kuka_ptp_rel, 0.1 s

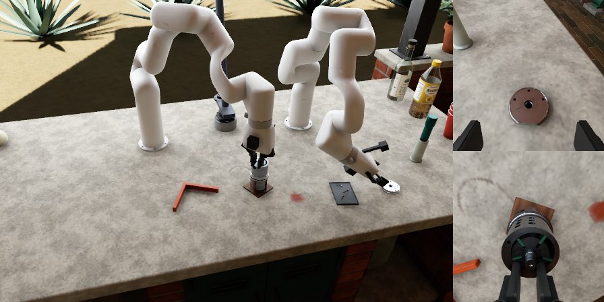R joints 96 23 -60 115 24 56 -112, 442 4 147, 0 0 -100, 69 72 0, 17. L joints -4 21 12 129 -78 61 145, 529 435 72, 19 80 -57, 97 -23 0, 89. Camera 1367 -335 930, -77 19 -61, 24 97 0

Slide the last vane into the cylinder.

R: PTP_REL {A1 0.10, A2 -0.29, A3 -0.17, A4 -0.33, A5 -0.40, A6 0.46, A7 0.27}
R: GRIP(17.0)
